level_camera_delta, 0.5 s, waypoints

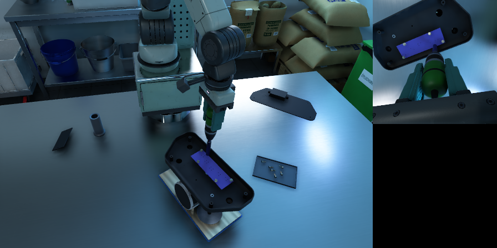R 79 480 513, -2 100 -1, -42 0 91, 36. Camera 1517, 1 69 72, 100 -2 0

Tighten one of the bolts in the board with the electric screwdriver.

R490484526500502500490
